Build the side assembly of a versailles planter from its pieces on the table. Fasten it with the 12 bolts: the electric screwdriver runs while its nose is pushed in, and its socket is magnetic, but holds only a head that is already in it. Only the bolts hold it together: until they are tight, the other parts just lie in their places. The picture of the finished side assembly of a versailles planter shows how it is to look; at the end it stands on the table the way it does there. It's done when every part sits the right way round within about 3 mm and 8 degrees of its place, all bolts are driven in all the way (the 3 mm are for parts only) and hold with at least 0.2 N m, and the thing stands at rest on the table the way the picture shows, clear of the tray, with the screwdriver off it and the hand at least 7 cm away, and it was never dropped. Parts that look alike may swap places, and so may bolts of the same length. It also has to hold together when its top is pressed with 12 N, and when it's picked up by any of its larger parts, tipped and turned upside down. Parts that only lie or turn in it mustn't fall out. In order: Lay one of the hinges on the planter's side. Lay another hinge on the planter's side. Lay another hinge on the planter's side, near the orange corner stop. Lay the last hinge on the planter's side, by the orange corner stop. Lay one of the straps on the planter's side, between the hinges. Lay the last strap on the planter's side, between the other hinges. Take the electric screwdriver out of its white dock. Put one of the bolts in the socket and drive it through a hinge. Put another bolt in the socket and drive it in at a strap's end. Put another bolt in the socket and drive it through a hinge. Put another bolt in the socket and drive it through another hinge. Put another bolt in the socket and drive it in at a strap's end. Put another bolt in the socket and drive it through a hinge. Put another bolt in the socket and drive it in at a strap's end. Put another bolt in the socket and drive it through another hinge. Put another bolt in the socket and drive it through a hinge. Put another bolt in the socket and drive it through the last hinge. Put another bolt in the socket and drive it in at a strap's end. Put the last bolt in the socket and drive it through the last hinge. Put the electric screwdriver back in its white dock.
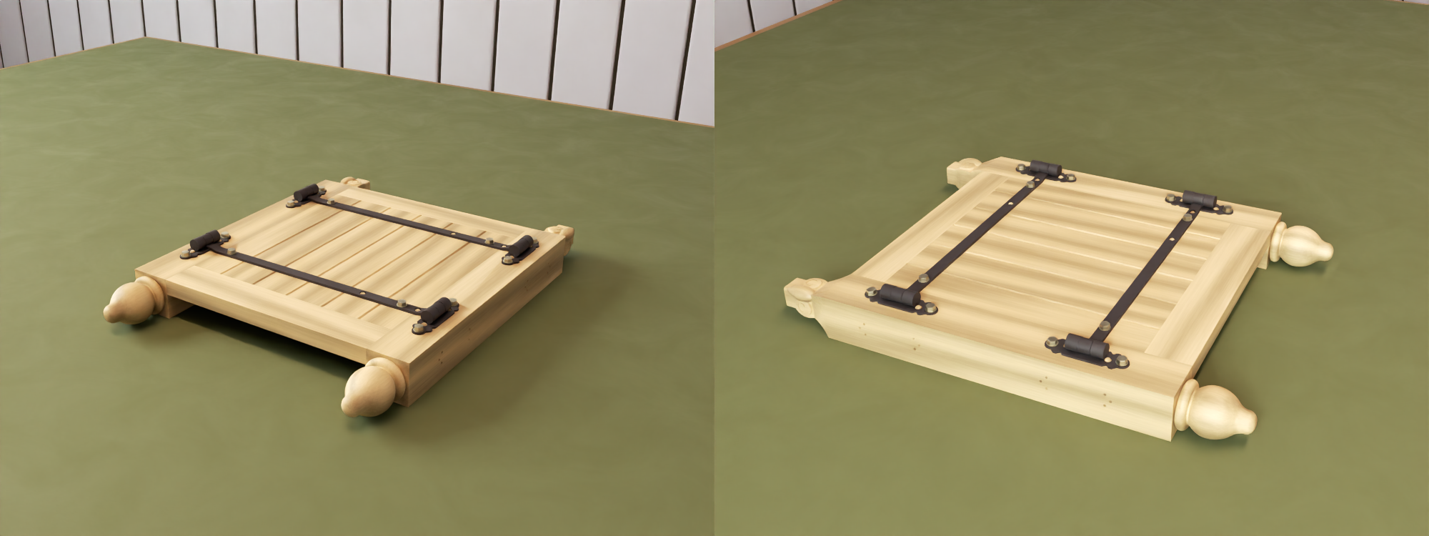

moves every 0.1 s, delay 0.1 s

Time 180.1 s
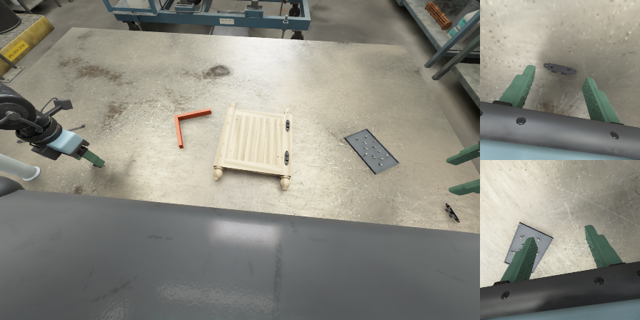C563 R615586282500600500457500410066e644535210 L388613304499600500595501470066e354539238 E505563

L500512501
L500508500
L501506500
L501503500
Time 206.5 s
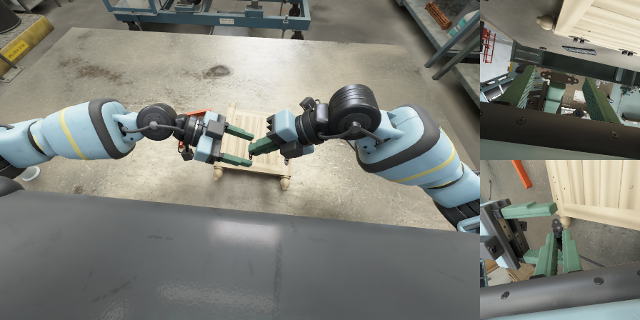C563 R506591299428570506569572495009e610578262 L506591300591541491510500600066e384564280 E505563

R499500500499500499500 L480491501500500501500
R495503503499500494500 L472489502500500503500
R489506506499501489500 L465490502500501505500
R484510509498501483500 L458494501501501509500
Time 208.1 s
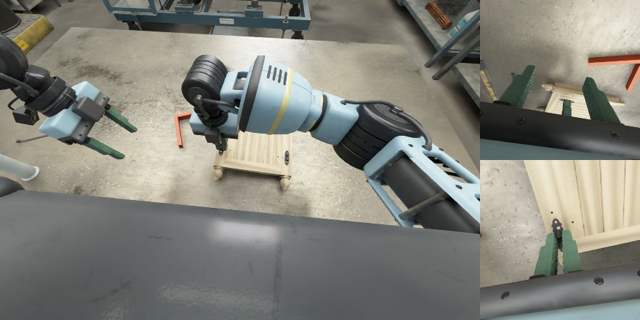C563 R485606311504600499599496485009e557560289 L429585301534594496510501600066e357538249 E505563

L448501498502500519500
L452500500502500517500
L460499501501500514500
L472498502501500511500
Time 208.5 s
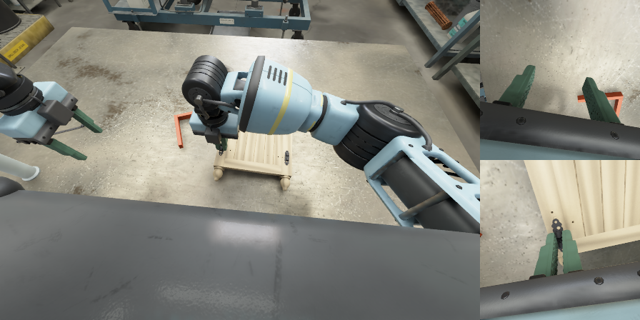C563 R486606311504600500599496485009e557560289 L407585301509600499509500600066e355536242 E505563

L483499501500500507500
L492499500500500504500
L497500500
hold
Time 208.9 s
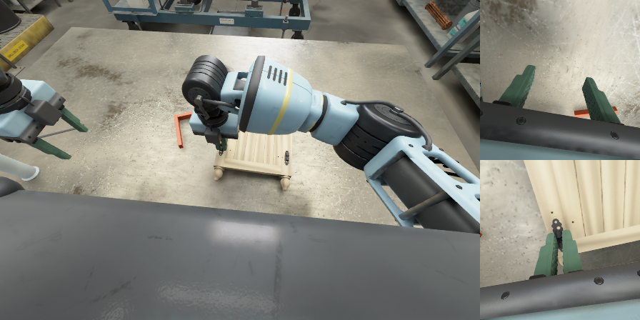C563 R485606311504600500599496485009e557560289 L401584301499600499509501600066e354536241 E505563

hold
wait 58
R500503501
R499506503500500499500
R498509504
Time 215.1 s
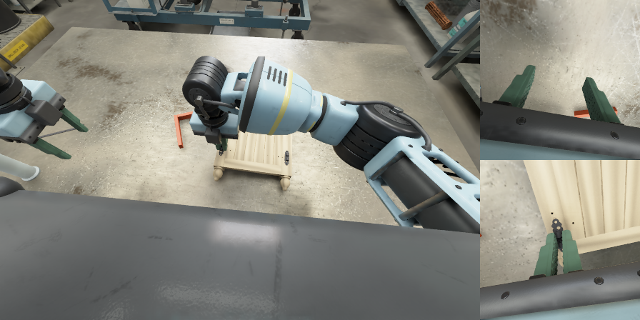C563 R486607312504600500599496485009e557560289 L401584301499600499509501600066e354536241 E505563

R498510503500499499500
R499509502
R500506501
R500503500
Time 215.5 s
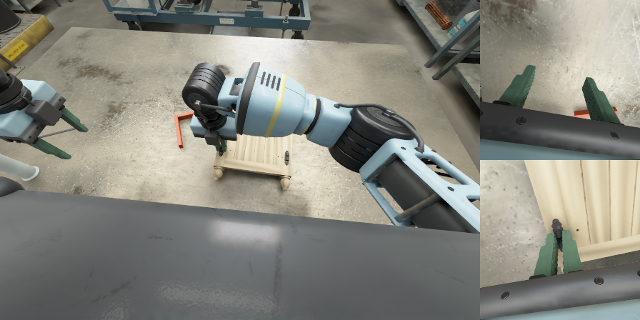C563 R485611313505600499599494485009e555561289 L401584301499600499509501600066e354536241 E505563

R500502500
hold
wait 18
R500502501
hold
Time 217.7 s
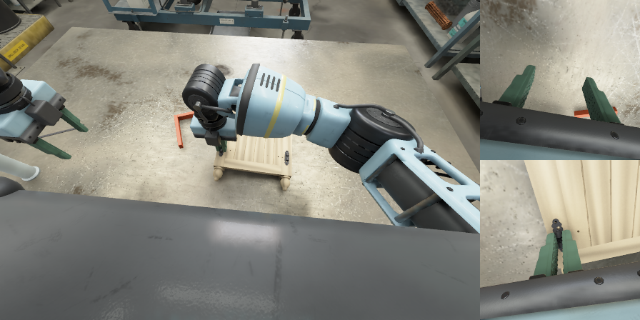C563 R485611313505600500599495485009e555562289 L401584301499600499509501600066e354536241 E505563

hold
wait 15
R500500500500500500511
hold
hold
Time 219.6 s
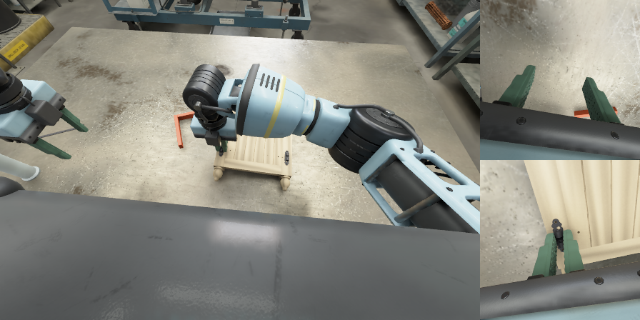C563 R485612313505600500599495485018e555562289 L401584301499600499509501600066e354536241 E505563

hold
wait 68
R500495500
R500490500500500500503
R504486499500499500500
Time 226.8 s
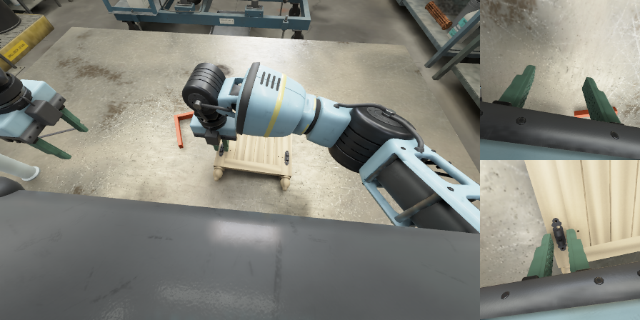C563 R485610313505600500599495485020e555561289 L401584301499600499509501600066e354536241 E505563

R510484497500497500504
R520484494500493500500e523488503
R530487491499490500503e535482503
R540494488499488501500
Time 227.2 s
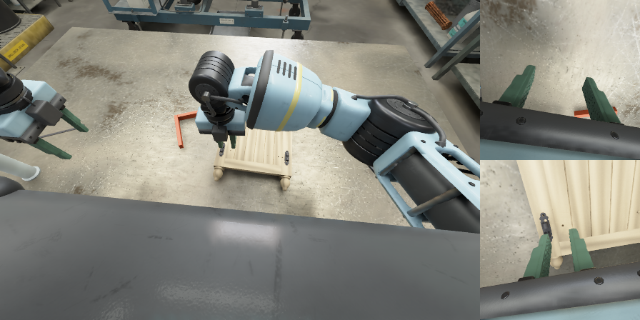C563 R491604311505600500600495493029e561558290 L401585301499600499509501600066e354536241 E505563

R546500486499486501503
R548502485499484500500
R547500485499484500503
R546500485498485500500
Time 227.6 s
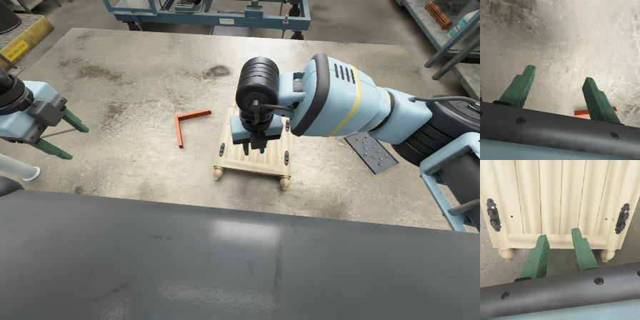C563 R511604305504600501599496515035e581556288 L401585301499600499509501600066e354536241 E505563

R547501485498485500503
R548503485499484500500
R547503485499484500503e545494475
R547502487499484500500
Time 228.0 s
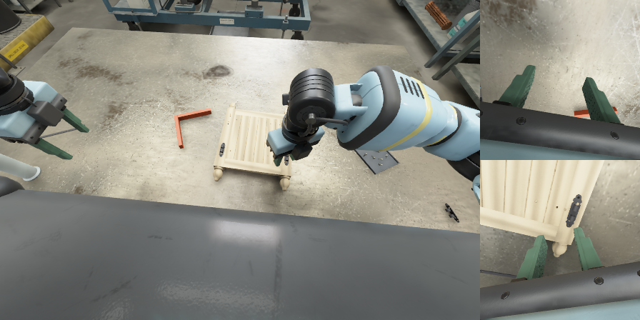C563 R533604299504600500592497538041e602556280 L401585301499600499509501600066e354536241 E505563

R547502489499485500503
R548503488499485500500
R548503486499485500503
R547502486499484500500
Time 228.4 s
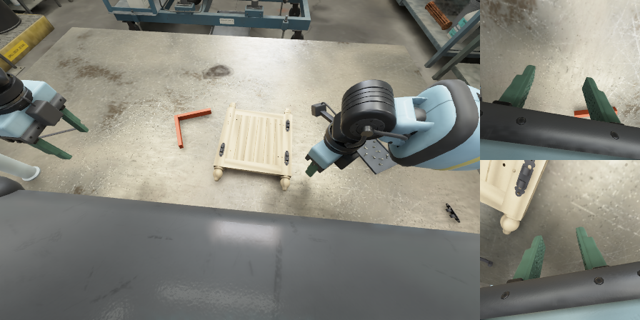C563 R554605293503600500581497559047e621552265 L401585301499600499509501600066e354536241 E505563

R546501486499484500503
R547501486500484500500e528486454
R547501485500485501503
R546501484499485501500
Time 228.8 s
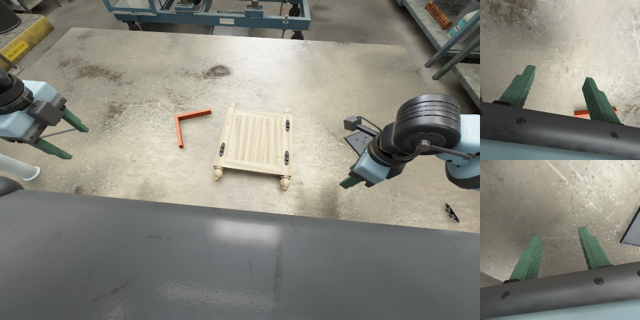C563 R575606287503600500564498577053e635548246 L401585301499600499509501600066e354536241 E505563

R546502483499484500503
R547501485500484500500
R548501486500484500503
R549502486500484500500
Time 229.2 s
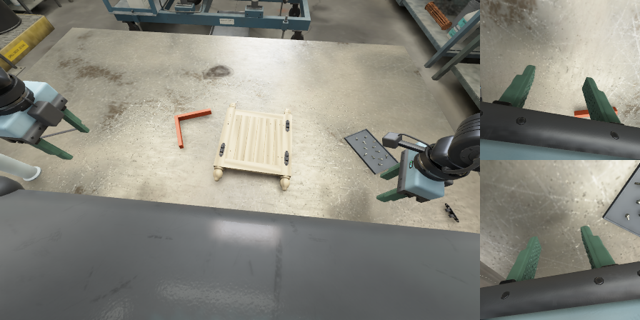C563 R598607284502600500544499590059e645543228 L403586304499600499509501600066e357537244 E505563

R548503487499484500503
R548502487499484500500
R548501486500485500503
R549501485500485500500e497492470
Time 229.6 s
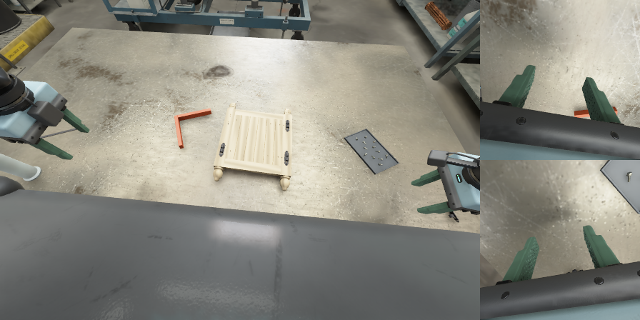C563 R617607274501600500521500598065e644536207 L401585301499600499509501600066e354536241 E505563

R549501486500484501500 Le500500500
R547502487500485501500e497495481
R544504488500487500500
R533506490500489500500
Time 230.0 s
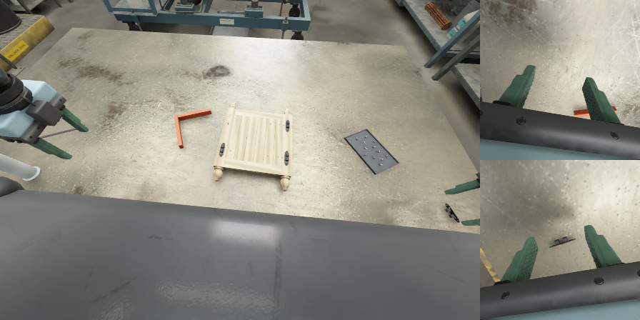C563 R639608268500600500499500600065e643532195 L401585301499600499509501600066e354536241 E505563

R521504494500492499504
R511504496
R504504499500499500497
R501502500
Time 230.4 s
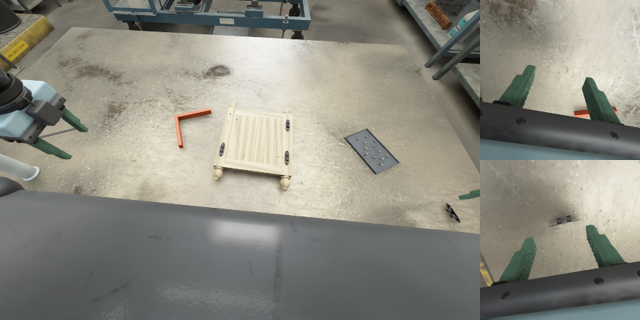C563 R647610266501600500489500599069e643531193 L401585301499600499509501600066e354536241 E505563

hold
hold
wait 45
R499504501
R498509502500499500500
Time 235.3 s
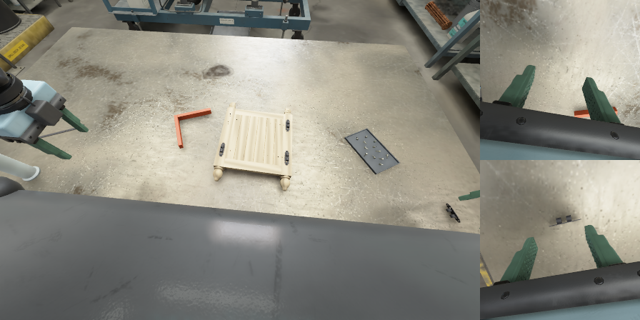C563 R647610266500600500489500599066e643531193 L401585301499600499509501600066e354536241 E505563

R497513504
R498516505
R498515504
R499512502
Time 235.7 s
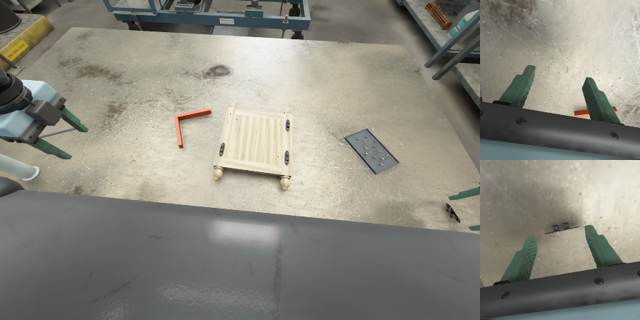C563 R646615267500600500488500599066e643532196 L401585301499600499509501600066e354536241 E505563

R499508500
R499505500500499500500
R499503500
hold
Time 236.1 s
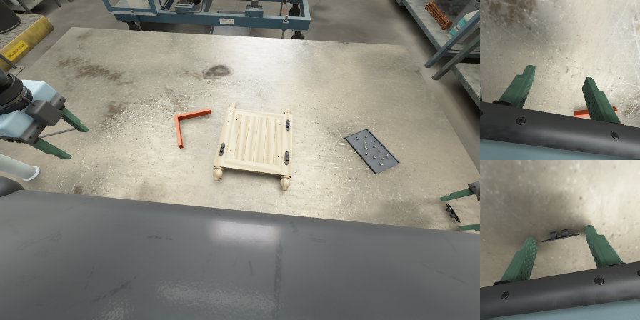C563 R646619268500600500488500599066e644533198 L401585301499600499509501600066e354536241 E505563

hold
R500500500500500500497
hold
R500500500500500500497
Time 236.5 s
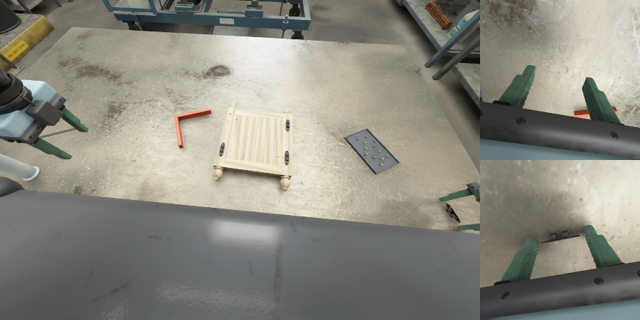C563 R645620268500600500487500599063e644533198 L401585301499600499509501600066e354536241 E505563

R500500500500500500497
R500500500500500500497
R500500500500500500497
R500500500500500500497
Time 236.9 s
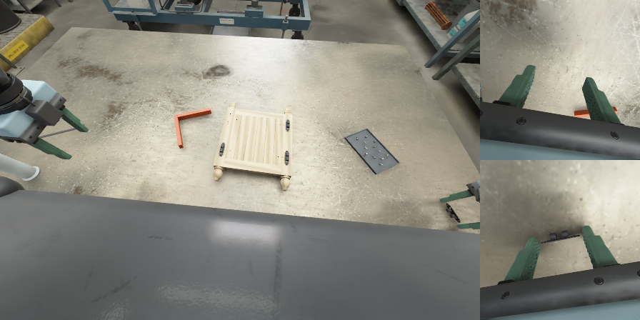C563 R645620268500600500487500599057e644533198 L401585301499600499509501600066e354536241 E505563

R500500500500500500497
R500500500500500500497
R500500500500500500497
R500500500500500500497
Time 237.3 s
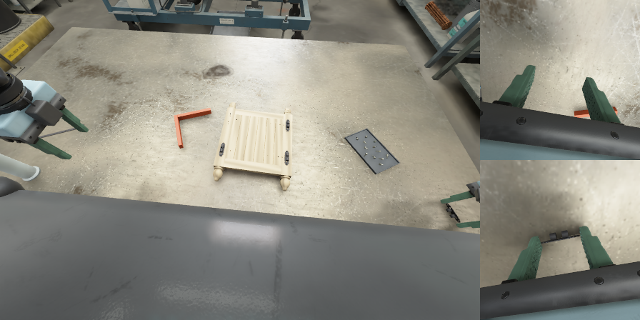C563 R645620268500600500487500599052e644533198 L401585301499600499509501600066e354536241 E505563

R500500500500500500497
hold
R500500500500500500497
R500500500500500500497
R500500500500500500497
hold
R500500500500500500497
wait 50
L500500500500500500503
R500497500 L503501501500502499500
R500492500 L506501501499503498497
R500486500 L511501502499505498500
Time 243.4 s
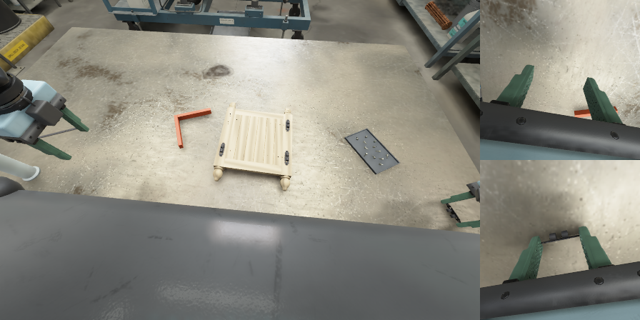C563 R645619268500600500487500599051e644533198 L401585301500600499510501599069e354536241 E505563

R499481501 L516500503499508497497
R496476501500501501500 L522500503498511495500
R490474503500502502500 L526501503497513494497e506500518
R481476506501502504500e500502497 L529501503498514494500
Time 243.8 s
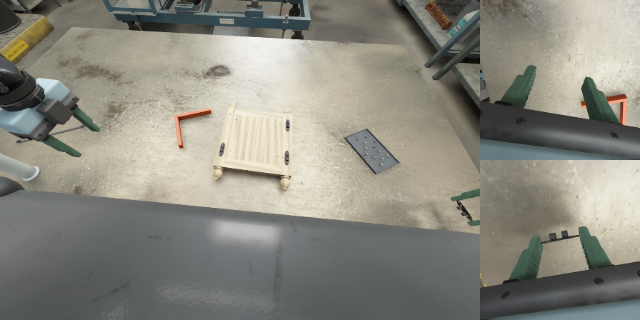C563 R645611268500600500488500599051e643532195 L408585302505600497522502598064e356537246 E505563

R473481509501503506500 L530501503498515493497
R464487510501504509500 L531500503498515492500
R457491511501505511500 L532498503499515492497e509501521
R452496514501505512500e502504512 L532499504499515492500
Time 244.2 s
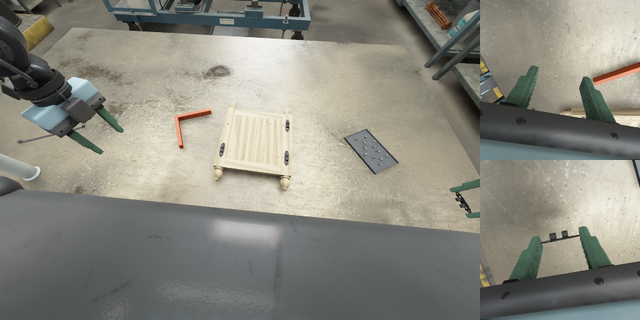C563 R635604275491600502493497600051e646534199 L423587307514599491543502590058e361540258 E505563

R450497517502506512500 L532499505499514492497e512503521
R449497518502506513500 L531500505500514492500
R450499516500505513500 L529501504500514492497
R451496517500505513500 L529498504501514491500
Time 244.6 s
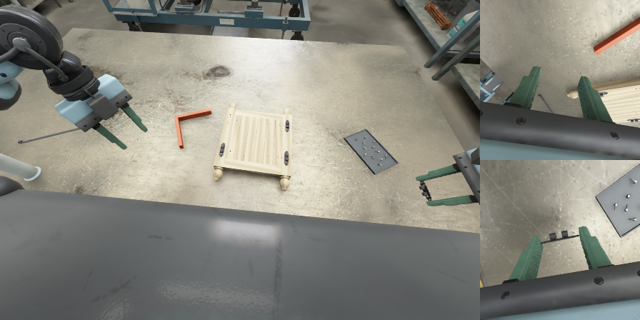C563 R613603282473596505502495600051e646536206 L438587310523596486562497578052e367542268 E505563

R450495518501506513500 L530499503501514491497
R449495518501506513500 L531499503501514491500
R450495517500505513500 L531498503501514491497
R449496516500505513500 L531498503502514491500
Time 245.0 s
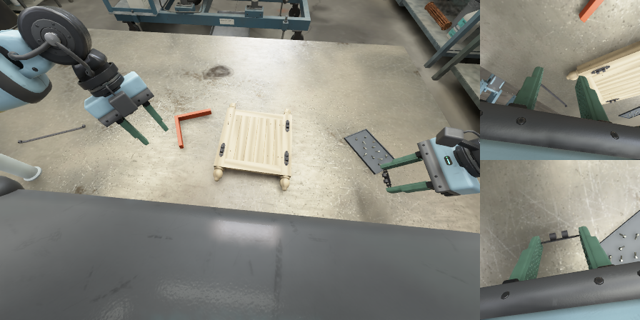C563 R591601290456589509511496599051e647539216 L451587311532593481577487563046e372544276 E505563

R449497516500505513500 L532498503502513490497
R450496516499505513500 L531498503502513490500
R450495516499505513500e494509530 L531498503503513490497e516505515
R450495515499505513500 L531499504503513490500
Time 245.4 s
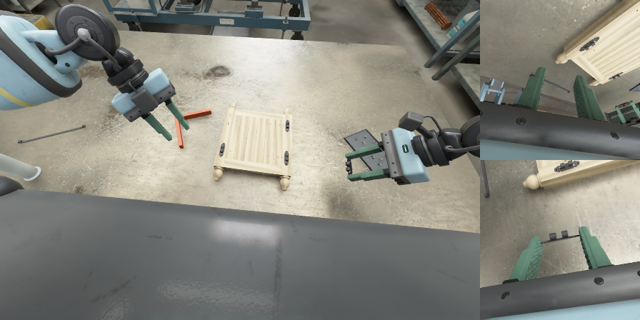C563 R569599297440579511519500598051e645544228 L465586313540588476585473545040e380548283 E505563

R451495513499504513500 L531499505503512490497
R450496513499504513500 L531499505504512489500
R450496514499504513500 L529499505504512489497
R450494516499504513500e484514532 L529499504504512489500
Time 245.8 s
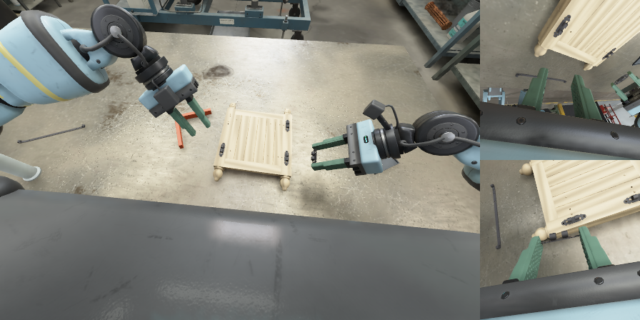C563 R544596299427566514525507596051e639548238 L477584311548583471587458526034e385550286 E505563

R452492518498504513500 L529498504505512489497
R453493517498503513500 L528499504505511489500
R455496515498503513500 L527499504504510490500
R461497512499503511500e480514524 L524499503504508491500
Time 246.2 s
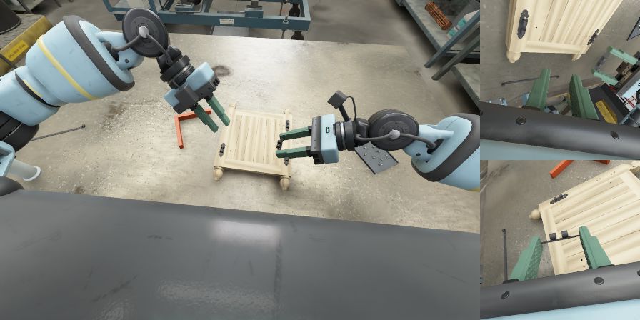C563 R522593306416551516528516595051e630556252 L489584313556576467582443507028e394555291 E505563

R470498510499502508500 L520498503504507493500
R479498508499502506500 L514498502503505495500
R487497505499501504500 L510498501502503496503
R494499503500500502500 L505500500
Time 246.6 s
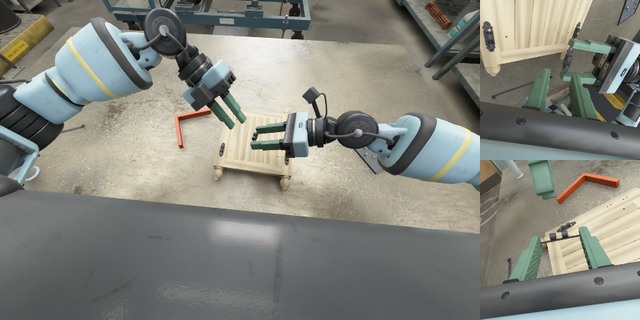C563 R508591310410540518528522593051e622560261 L498582315560572464575434494028e401557294 E505563

R498500501 L501500501500500500497
hold
L500500500500500500497
hold
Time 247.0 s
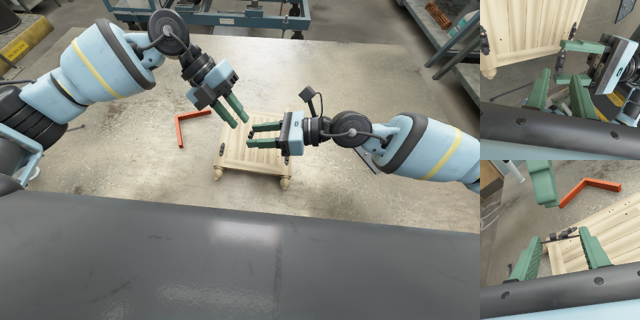C563 R506591311409538518528523593051e621562261 L500582315561571464574433493028e402558294 E505563

hold
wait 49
L503503499
L506507497500499500500
L509510495499499500500
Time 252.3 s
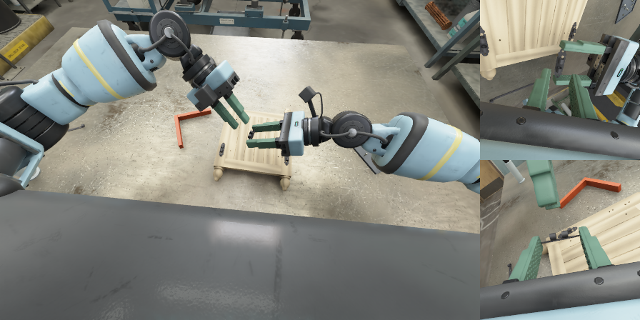C563 R506591311409538518528523593051e621561261 L501583314561571464574433493027e402558294 E505563

L511512494499499500500
L511512495
L509509495
L506506497
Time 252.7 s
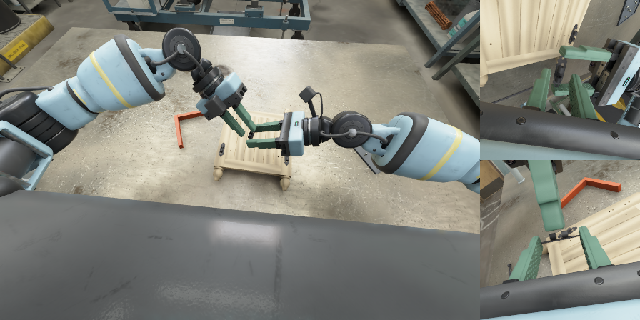C563 R506591311409538518528523593051e621561261 L505588312561571464574433495027e404561294 E505563

L504505498
hold
L500501500
hold
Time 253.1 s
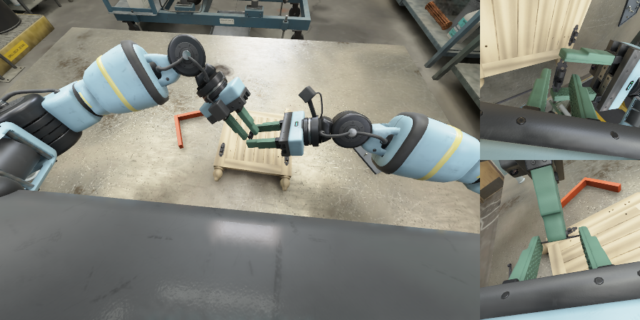C563 R506591311409538518528523593051e621561261 L506590311561571464574433495027e405562294 E505563

hold
L500500500499500500497
hold
L500500500500500500497
hold
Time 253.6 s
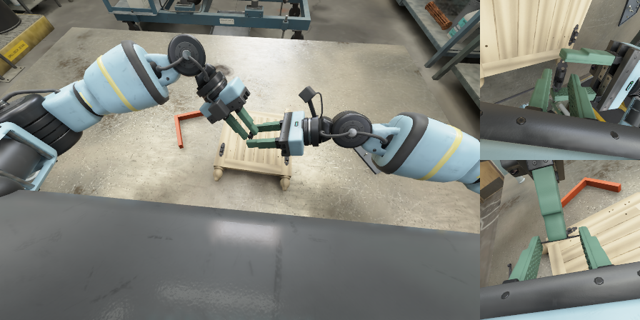C563 R506591311409538518528523593051e621561261 L506590312561570464574433495021e406562295 E505563

L500500500500500500497
hold
L500500500500500500497
hold
